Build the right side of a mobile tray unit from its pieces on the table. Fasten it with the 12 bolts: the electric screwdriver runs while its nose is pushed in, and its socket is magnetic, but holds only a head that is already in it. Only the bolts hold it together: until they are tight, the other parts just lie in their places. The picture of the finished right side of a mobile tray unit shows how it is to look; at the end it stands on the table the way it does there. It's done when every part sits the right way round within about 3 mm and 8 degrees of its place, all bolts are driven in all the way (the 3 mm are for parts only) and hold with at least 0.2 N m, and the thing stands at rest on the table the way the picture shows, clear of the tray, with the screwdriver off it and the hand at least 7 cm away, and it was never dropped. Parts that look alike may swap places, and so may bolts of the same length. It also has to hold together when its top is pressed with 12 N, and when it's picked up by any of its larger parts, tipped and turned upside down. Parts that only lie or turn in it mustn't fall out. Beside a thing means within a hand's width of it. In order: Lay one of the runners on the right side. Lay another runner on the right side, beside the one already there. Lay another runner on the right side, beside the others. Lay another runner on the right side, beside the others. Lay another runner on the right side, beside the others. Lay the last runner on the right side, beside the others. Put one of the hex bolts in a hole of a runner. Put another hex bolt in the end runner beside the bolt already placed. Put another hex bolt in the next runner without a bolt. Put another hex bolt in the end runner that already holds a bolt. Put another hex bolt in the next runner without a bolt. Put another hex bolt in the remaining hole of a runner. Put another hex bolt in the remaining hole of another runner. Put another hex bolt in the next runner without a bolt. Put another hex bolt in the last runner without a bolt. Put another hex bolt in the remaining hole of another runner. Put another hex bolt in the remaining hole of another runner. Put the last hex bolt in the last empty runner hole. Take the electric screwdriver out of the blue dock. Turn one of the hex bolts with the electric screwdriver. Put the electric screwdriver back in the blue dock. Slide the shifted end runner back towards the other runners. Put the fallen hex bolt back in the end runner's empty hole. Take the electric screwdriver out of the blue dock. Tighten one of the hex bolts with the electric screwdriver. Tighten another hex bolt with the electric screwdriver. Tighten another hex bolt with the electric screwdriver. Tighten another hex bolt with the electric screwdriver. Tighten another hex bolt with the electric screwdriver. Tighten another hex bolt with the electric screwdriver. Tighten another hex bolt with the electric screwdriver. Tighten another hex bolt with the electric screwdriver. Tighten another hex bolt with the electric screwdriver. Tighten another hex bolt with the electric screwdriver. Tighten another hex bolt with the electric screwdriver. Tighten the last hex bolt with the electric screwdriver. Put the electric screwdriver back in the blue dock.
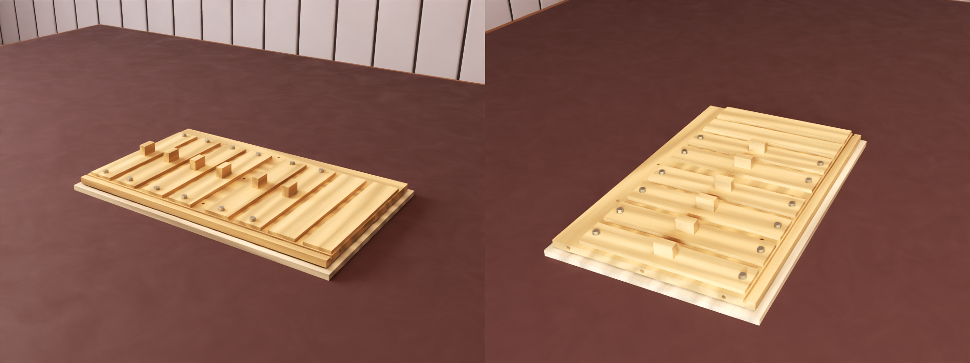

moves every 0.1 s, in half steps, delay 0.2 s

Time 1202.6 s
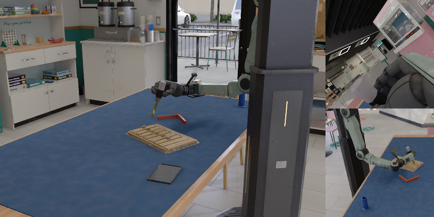C517 R498612701460507409410479538023t517535648i530576650m508578649r486552567e606599685

R583486562497520495500
R582490565497520495500
R582492565497520495500
R582488565497520495500
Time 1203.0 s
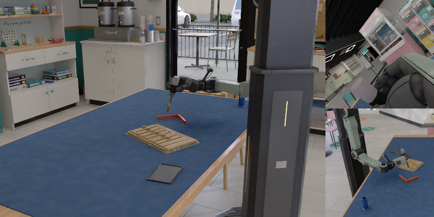C517 R517609715445508417417483553023t516535648i530576650m508578649r486552567e617600676

R581486563497520495500
R581484563496518497500
R581484563496518497500
R580484566497520495500
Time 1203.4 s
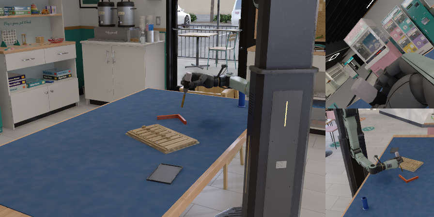C517 R535607730433510427426487566023t516535648i530576650m508578649r486552567e620600670

R578484567497520495500
R580484566496520495500
R581486568496520495500
R581486568496518495500
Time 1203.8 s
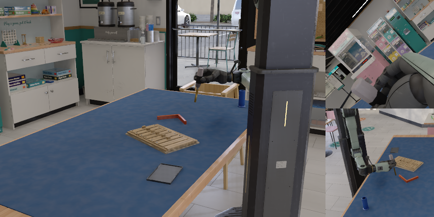C517 R553603744422511439438492578023t516535648i530576650m508578649r486552567e619600669

R581484568496518495500
R581486568496520495500
R580488566496520497500
R580486566496520497500
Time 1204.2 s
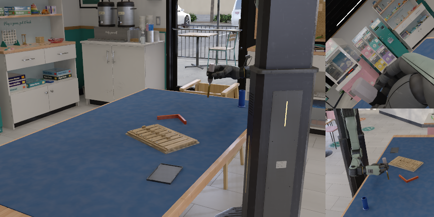C517 R572600759413512451451497587023t516535648i530576650m508578649r486552567e619600675

R580484566496520495500
R580484566496520495500
R578484567496520495500
R576484566496520495500
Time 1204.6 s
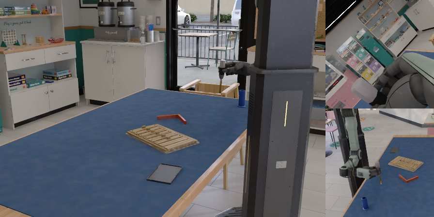C517 R590597773407513466466501594023t516535648i530576650m508578649r486552567e622600683

R576484566496522497500
R578484565495522498500
R579484562494520496500
R573488560494520496500
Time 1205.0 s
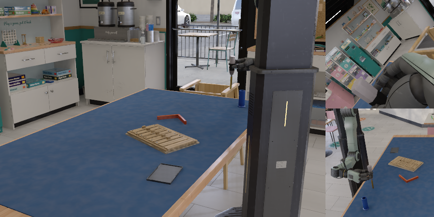C517 R607594788403514481481505598023t516535648i530576650m508578649r486552567e628598692

R564496556496518497500
R549508543497514499500
R533516527497508499500
R518518514499504498500
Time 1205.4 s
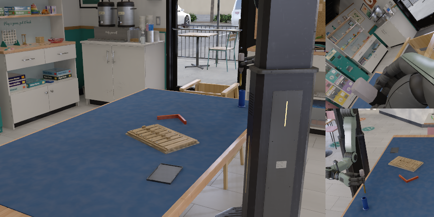C517 R623592800401515494495509599022t516535648i530576650m508578649r486552567e635596700

R507514505
hold
hold
hold
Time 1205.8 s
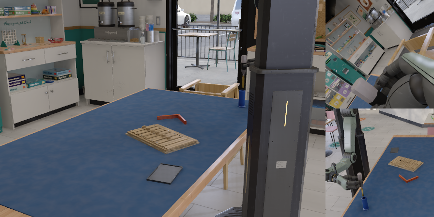C517 R626596803401516496498510599022t516535648i530576650m508578649r486552567e637595702

hold
hold
hold
hold
Rt508540484
hold
Rt508540483
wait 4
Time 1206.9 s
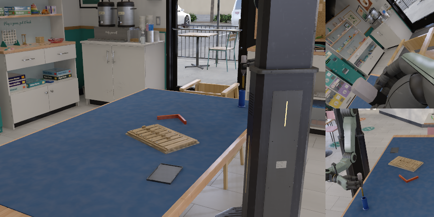C517 R626596803401516496498510599022t517535648i530576650m508578649r486552567e637595702

hold
hold
hold
hold
hold
hold
hold
hold
hold
hold
hold
hold
hold
hold
hold
hold
hold
hold
hold
hold
hold
hold
hold
hold
hold
hold
hold
hold
hold
hold
hold
hold
hold
hold
hold
hold
hold
hold
hold
hold
hold
hold
Rt508540483
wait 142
R498500496
R491500491500498500500
R481498483500494500500
R465498468500488500500
R452500454501484502500
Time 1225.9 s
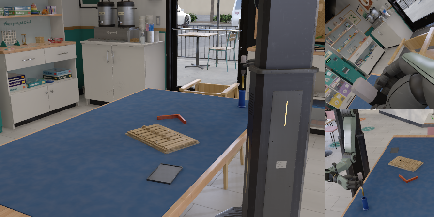C517 R625596801401516495497510599022t517535648i530576650m508578649r486552567e636595701

R441500442501480502500
R431498435500478500500
R430500433500476500500
R430502433501474502500
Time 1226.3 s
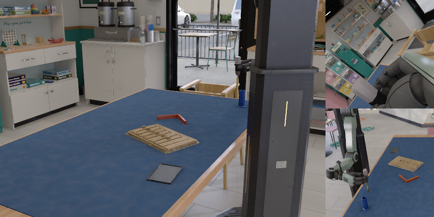C517 R613596790403516482484510598022t517535648i530576650m508578649r486552567e632597697

R429504434501476502500
R426506433500476500500
R425508432500476500500
R426510433501476502500
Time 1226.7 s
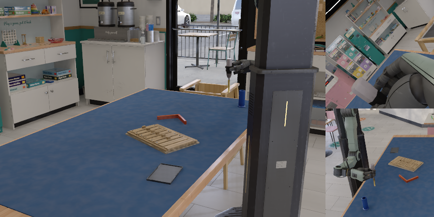C517 R596597775408516465466510594022t517535648i530576650m508578649r486552567e626599689

R426512433499476503500
R427512435498476501500
R426510433500476500500
R425508432501476502500
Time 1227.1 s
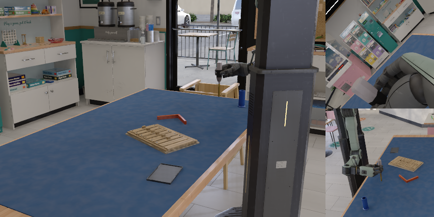C517 R580600760416515449450510586022t517535648i530576650m508578649r486552567e621600681

R426506433501476502500
R427508435500476500500
R427508435500478500500
R426510433500478500500
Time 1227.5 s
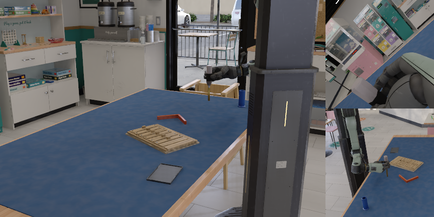C517 R563601745427515434434509575022t517535648i530576650m508578649r486552567e619600675

R427508431500478500500
R427506431501478502500
R425506432501478502500
R423508432498478501500
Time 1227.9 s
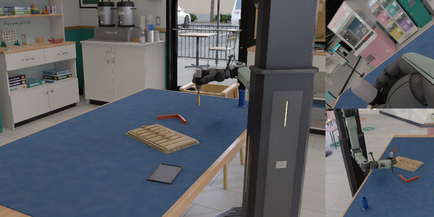C517 R547603729440516421422509561022t517535648i530576650m508578649r486552567e619600671

R424510434498478501500
R427512435500478500500
R428512433500478500500
R426514433500478500500
